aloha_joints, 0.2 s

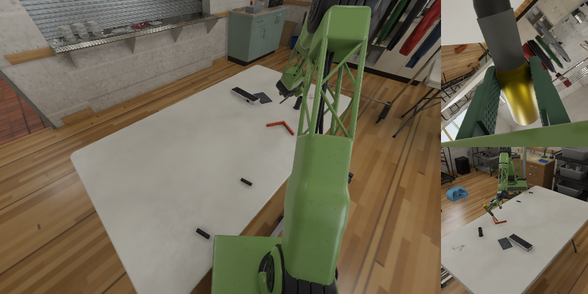R joints 9 43 104 -131 44 3, 1007 -275 227, 68 -63 -37, 73 52 45, 34. Torso joints 587. Base. Head 2 48. Camera 19 197 747, 67 2 -74, 3 -100 0
[0.153, 0.752, 1.819, -2.289, 0.760, 0.051, 0.33, 0.587, 0.000, 0.000, 0.000, 0.034, 0.836]

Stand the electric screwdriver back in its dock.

[0.155, 0.778, 1.791, -2.372, 0.898, -0.085, 0.23, 0.587, 0.000, 0.000, 0.000, 0.034, 0.836]
